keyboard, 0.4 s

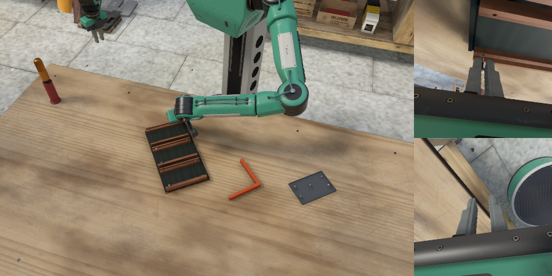R -495 962 1390, 0 100 0, 68 0 74, 18. L -111 1068 982, -18 84 51, -94 0 -34, 6. Base. Camera 1122, 0 77 64, 100 0 0

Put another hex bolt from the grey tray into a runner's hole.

L> d1 f5 s1 x2
